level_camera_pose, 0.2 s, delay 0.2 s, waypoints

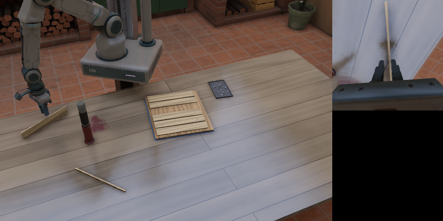R -579 1012 1132, 0 100 0, -76 0 65, 17. Base. Camera 1097, 0 66 75, 100 0 0
R355753533500600500424500565017 B500500500

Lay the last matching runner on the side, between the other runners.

R354755533500600500424500565017
